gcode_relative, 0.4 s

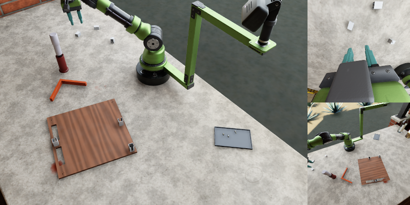R 152 -475 128, -7 5 -100, -90 42 8, 38. Camera 659 857 970, -41 -54 -74, -79 61 0

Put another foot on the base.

G91 G1 X-26.8 Y-15.7 Z-12.1 A-2.2 B6.1 C-21.7 S38.1
